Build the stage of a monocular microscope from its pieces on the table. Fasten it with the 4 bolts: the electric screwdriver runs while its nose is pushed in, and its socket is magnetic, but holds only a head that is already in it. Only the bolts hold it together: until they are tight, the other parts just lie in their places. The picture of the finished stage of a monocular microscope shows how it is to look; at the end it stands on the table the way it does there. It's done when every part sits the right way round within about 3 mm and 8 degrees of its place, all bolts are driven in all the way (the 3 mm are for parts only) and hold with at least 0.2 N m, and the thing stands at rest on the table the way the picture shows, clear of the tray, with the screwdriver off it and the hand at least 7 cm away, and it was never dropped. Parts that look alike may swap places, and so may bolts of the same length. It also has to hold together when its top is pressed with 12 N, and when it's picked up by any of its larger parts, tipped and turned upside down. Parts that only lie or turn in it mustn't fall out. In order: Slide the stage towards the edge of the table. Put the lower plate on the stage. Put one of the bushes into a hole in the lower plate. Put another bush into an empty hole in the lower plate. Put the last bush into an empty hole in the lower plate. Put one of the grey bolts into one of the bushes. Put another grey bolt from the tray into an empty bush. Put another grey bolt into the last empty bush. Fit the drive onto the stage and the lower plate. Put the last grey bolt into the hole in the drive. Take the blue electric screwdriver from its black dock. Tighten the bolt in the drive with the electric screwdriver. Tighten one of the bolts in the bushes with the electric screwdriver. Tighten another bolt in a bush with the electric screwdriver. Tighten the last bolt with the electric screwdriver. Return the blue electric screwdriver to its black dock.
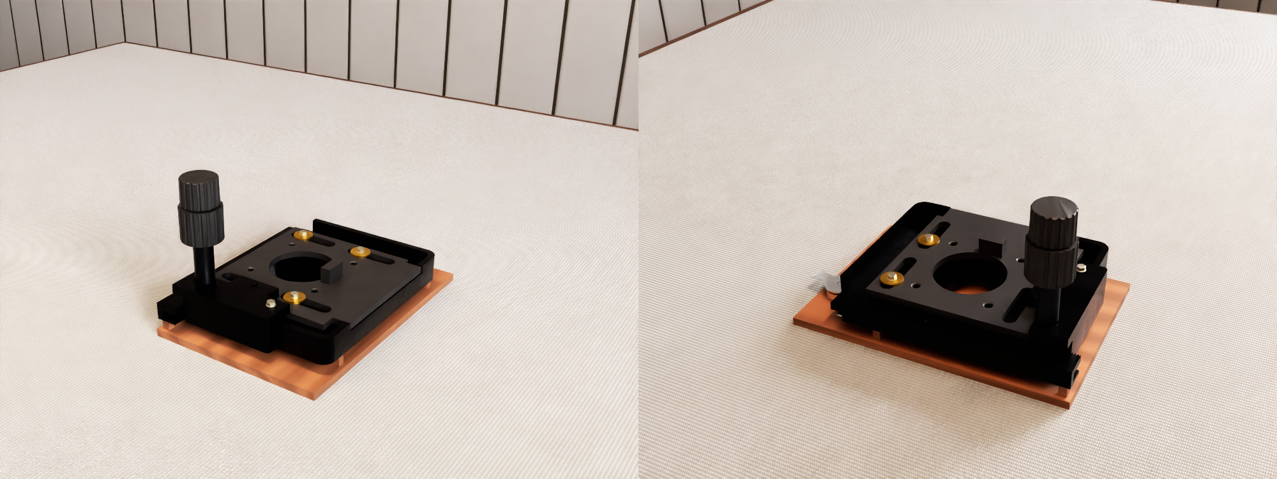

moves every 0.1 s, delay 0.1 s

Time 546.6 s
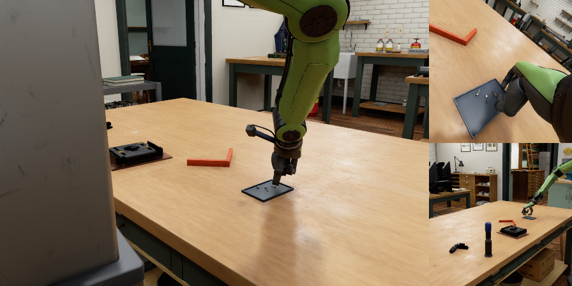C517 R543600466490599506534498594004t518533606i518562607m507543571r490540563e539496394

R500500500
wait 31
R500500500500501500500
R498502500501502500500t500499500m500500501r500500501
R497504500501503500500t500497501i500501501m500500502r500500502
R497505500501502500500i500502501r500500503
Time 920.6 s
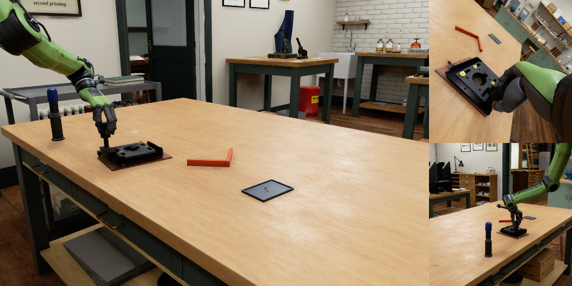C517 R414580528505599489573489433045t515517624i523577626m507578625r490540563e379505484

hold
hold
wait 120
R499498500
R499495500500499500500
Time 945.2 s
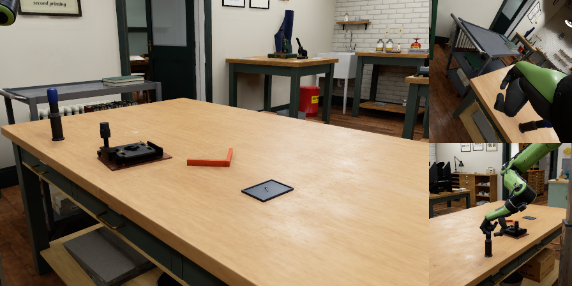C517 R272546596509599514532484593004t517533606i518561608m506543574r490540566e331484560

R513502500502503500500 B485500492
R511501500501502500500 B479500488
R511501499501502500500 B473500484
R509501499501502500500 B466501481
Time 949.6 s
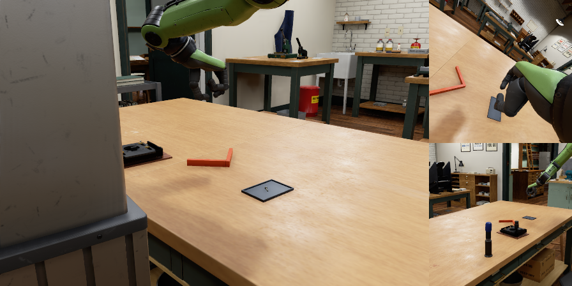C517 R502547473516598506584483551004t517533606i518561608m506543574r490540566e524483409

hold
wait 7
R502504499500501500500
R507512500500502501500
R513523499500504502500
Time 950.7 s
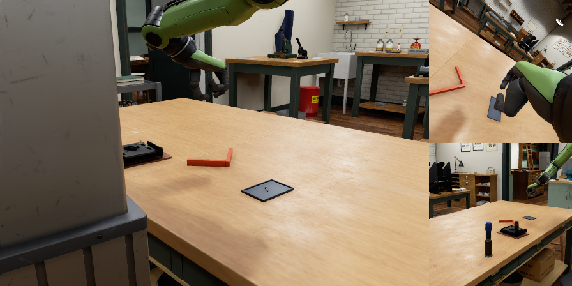C517 R502548473516599506585483550004t517533606i518561608m506543574r490540566e524483409

R519533496500506503500
R524538494500508503500
R526540493500508503500
R526541493500508504500
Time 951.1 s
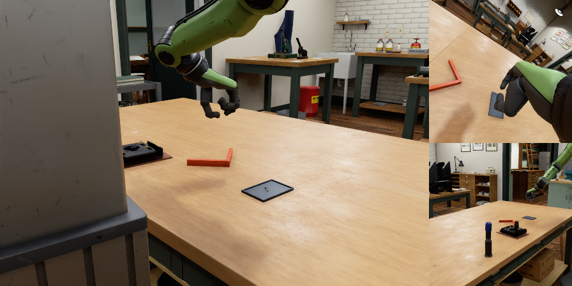C517 R512565471512599504590488541004t517533606i518561608m506543574r490540566e522487405

R527540492501508504500
R527539491501508504500
R527538490501508504500
R527538488501508504500
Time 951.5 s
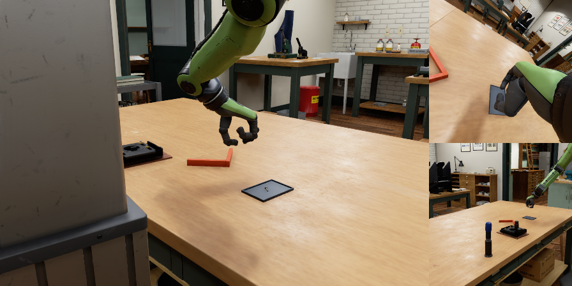C517 R522580468507600504595492531004t517533606i518561608m506543574r490540566e518492402

R526537486501508504500
R524533485501507503500
R521527487502506503500
R515519489501504502500
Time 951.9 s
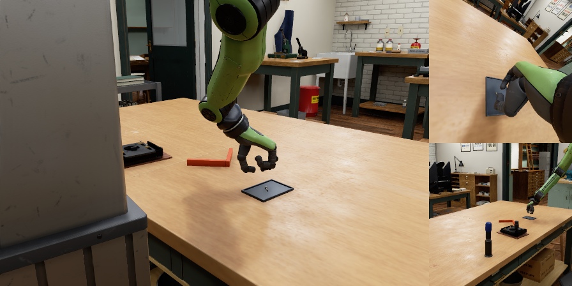C517 R533597461502600505598497520004t517533606i518561608m506543574r490540566e512497402

R510512493501503501500
R505506497
R502502499
R500499500500500500500
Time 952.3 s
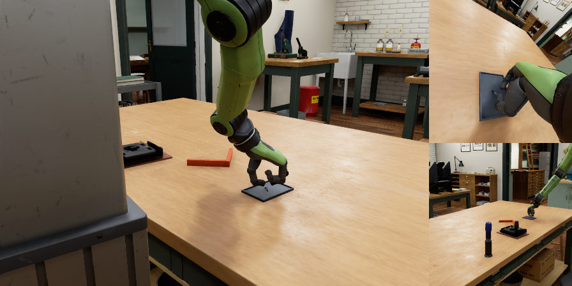C517 R536600459501600506599498517004t517533606i518561608m506543574r490540566e511498403

hold
hold
R500500500
hold
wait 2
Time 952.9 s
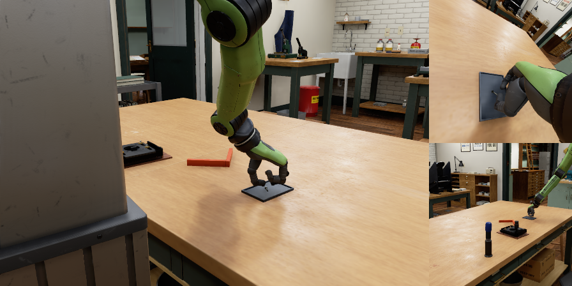C517 R536600459501600506599498517004t517533606i518561608m506543574r490540566e511498402

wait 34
R500501501
R500503502499499500500
R499504503498499500500
R498503503
R499503503499501500500
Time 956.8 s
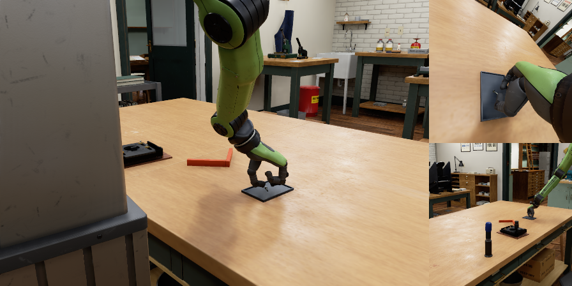C517 R536602460501600504598498518004t517533606i518561608m506543574r490540566e509499404

R499504503
R499504503
R499503503499500500500
R500503502
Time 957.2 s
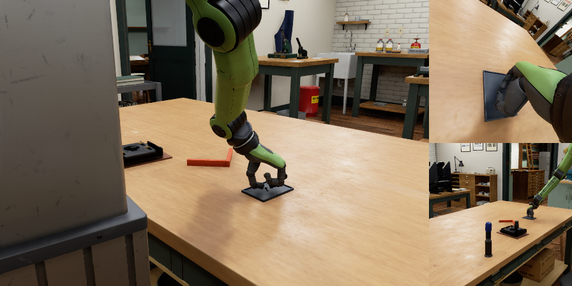C517 R535603462501600503599499517004t517533606i518561608m506543574r490540566e506500406

R500502501500501500500
R500501500
R500501500
hold
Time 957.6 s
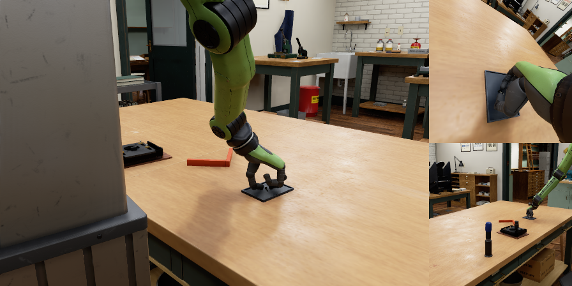C517 R536604462501600503599499516004t517533606i518561608m506543574r490540566e505501407

R500501500
R500501499499500500500
R500502499
hold
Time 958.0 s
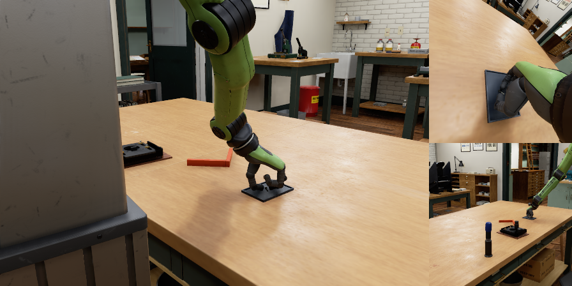C517 R536605462501600502599499516004t517533606i518561608m506543574r490540566e505501408

R499501500
R499502500
Ri499501501
R500500500
hold
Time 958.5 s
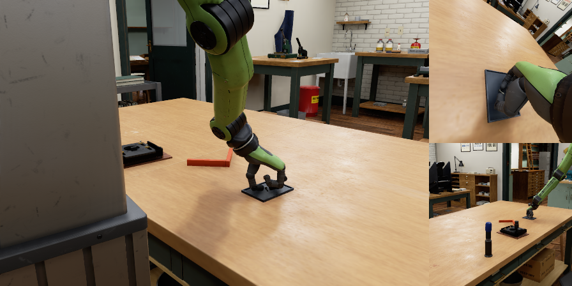C517 R535605462501600502599499516004t517533606i518561607m506543574r490540566e505501408

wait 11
R499501500t500501500
Rt500503499i500498499m500500499r500500499
Rt501504499i501497499m500500497r500500497
Rt501504498i501496498
Ri501497499m500500497r500500497
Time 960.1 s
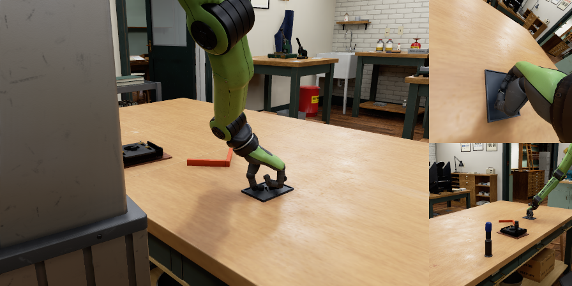C517 R536605462500600502599499516000t518536606i519559607m506543572r490540564e504501408

Rt500502499i500498499m500500497r500500497
Ri500498500m500500497r500500497
Rt500501500i500498500m500500497r500500497
Rt500501500i500498500m500500497r500500497
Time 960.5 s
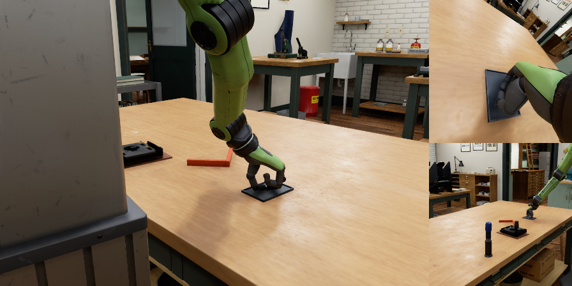C517 R535605462500600502599499516000t518539604i519556606m506543568r490540560e504501408

Rt500502500i500498500m500500497
Ri500498500m500500497r500501498
Rt500502500m500501498
Rt500502500i500498500m500501498r500501499
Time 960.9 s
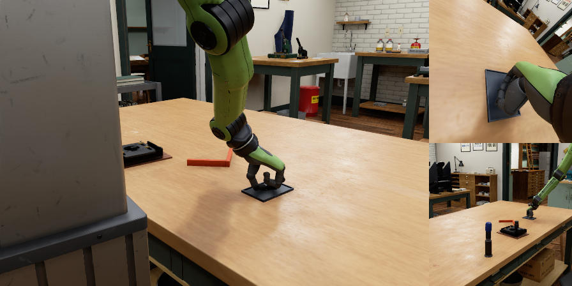C517 R535605462500600502599499516000t518540605i519554606m506543564r490541558e504501408

Rt500503499m500501499r500501499
Rm500501499
Ri500497499r500501499
Rr499501499
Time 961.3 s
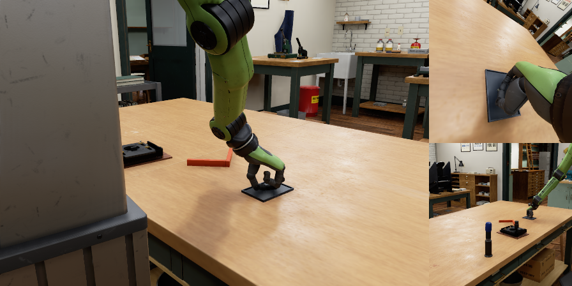C517 R535605462500600502599499516000t518541605i519554607m506545563r490542557e504501408

hold
hold
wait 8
Rt500502500
R500499500t500501500i500498499m500500501r500500501
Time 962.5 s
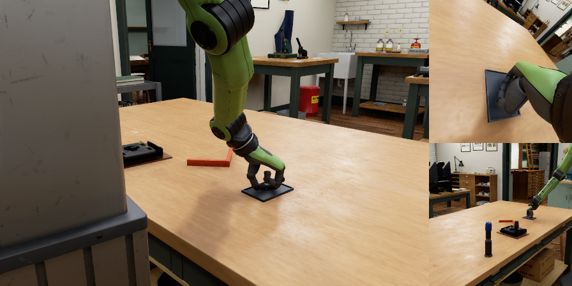C517 R535605462500600502599499516000t518540605i519554607m506545563r489543556e504501408

R500497500501500500500i500499499m500499502r501500502
R500496500m500499503r501499503
R501496499t500500501i500499500m500499503r500499503
R500497500501499500500m500500503r500499503
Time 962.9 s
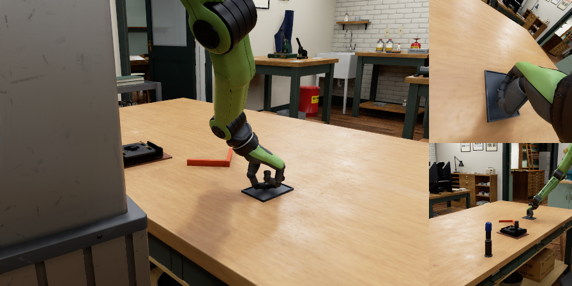C517 R535604462501600503599499516000t518541605i519554607m506544565r490542558e506501407

Rm500500503
R500499500500500500500m500500503r500499502
hold
Rm500500502r500500502
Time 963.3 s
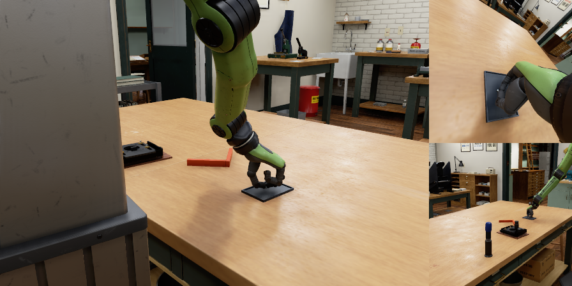C517 R536603462501600503599499517000t518540606i519554607m506544569r490541561e507500406

hold
Rr500500501
Rm500500501
hold
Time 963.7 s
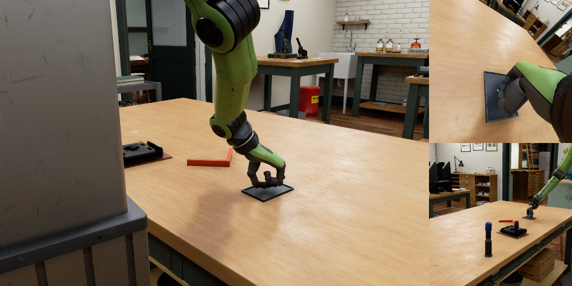C517 R536603462501600503599499517000t518540606i519554607m507543570r490541563e507500406

hold
hold
hold
hold
hold
hold
hold
hold
Rr500500501
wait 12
R500498500
R500497501500499500500
R499494504500495500500
R497491507500491500500
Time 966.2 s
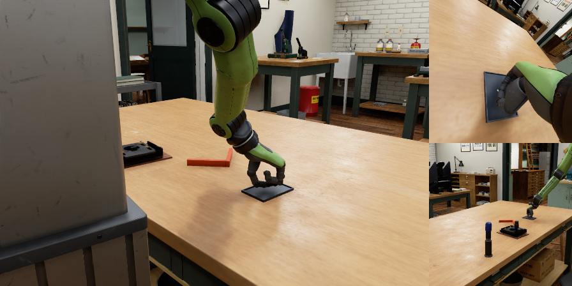C517 R535602462501600503598499518000t518540606i519554607m507543570r490541563e508500406

R495490511499487501500
R493491513499484501500
R491492513499482502500
R491493511499481502500
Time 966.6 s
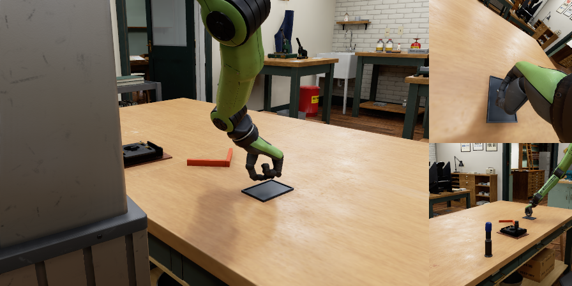C517 R533598467499600502593500537000t518540606i519554607m507543570r490541563e512497404

R490494508499481502500
R489494505499482502500
R488495503500482502500
R487497502500482502500
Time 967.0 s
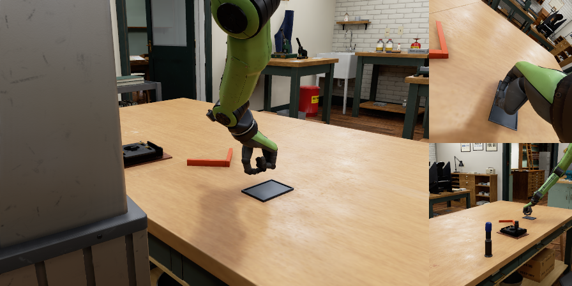C517 R529596470497600500579502561000t518540606i519554607m507543570r490541563e516494403

R486498500499482502500
R486499498499482501500
R485500496500481502500
R485502494500481502500
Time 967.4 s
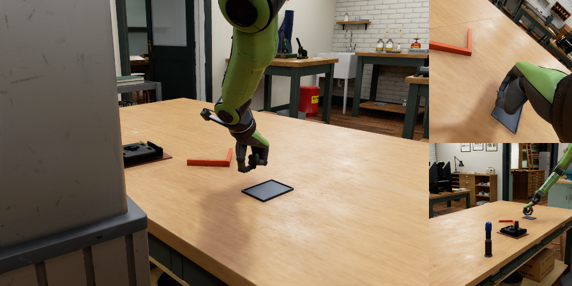C517 R523595470495600498559505580000t518540606i519554607m507543570r490541563e518492400

R484503492500482501500
R483504491500482501500
R483504490500481500500
R482505489501481500500
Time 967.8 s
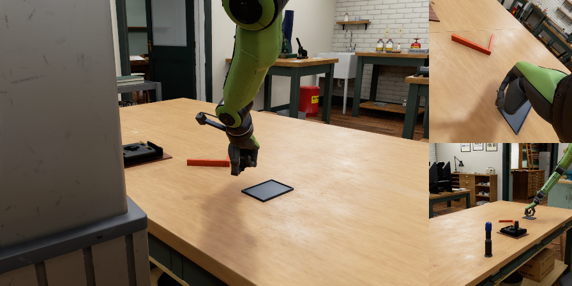C517 R515597467494600496532506595000t518540606i519554607m507543570r490541563e519492397

R482507487501482500500
R482509485501482500500
R481510482502482500500
R481510480502482500500
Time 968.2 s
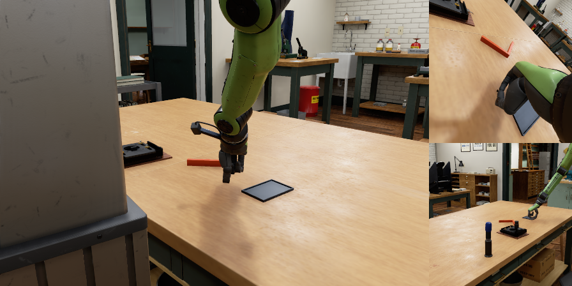C517 R508600462495600497508504600000t518540606i519554607m507543570r490541563e517494393

R484510481502485499500
R487508484502488499500
R490505489502492500500
R494503492501495501500
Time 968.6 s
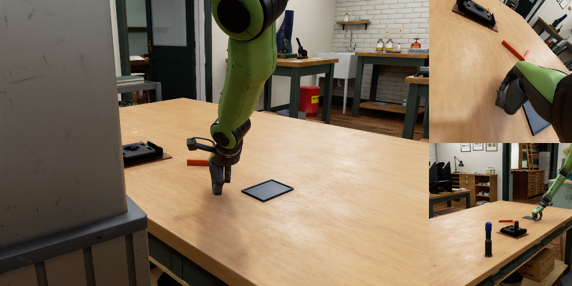C517 R502603455497600499488501599000t518540606i519554607m507543570r490541563e514496389

R497501496
hold
hold
hold
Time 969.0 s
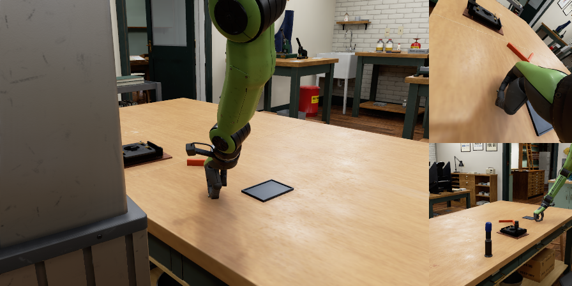C517 R500604453496600500485500599000t518540606i519554607m507543570r490541563e514496388

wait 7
R500502500
R500503499500500499500
R499503499
R500502500
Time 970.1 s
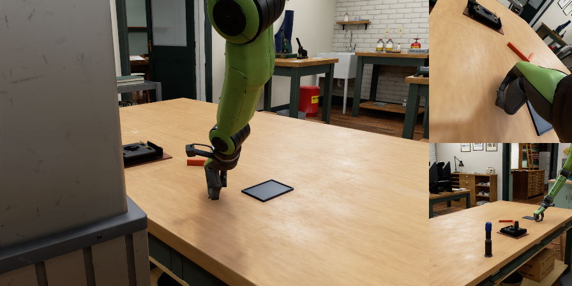C517 R500605453497600500485500599000t518540606i519554607m507543570r490541563e513497388

R500501500
R500501500
hold
R499502500
